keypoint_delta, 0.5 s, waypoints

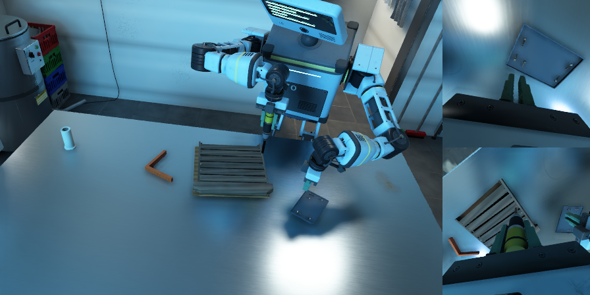R 235 714 1049, 0 100 0, 93 0 -36, 32. L 394 881 891, -6 99 11, -39 8 -92, 11. Base. Camera 937, 5 63 78, 100 -7 0

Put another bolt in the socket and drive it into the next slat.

R500499500517500494484500506 L499515505508499477520504470 B500500500
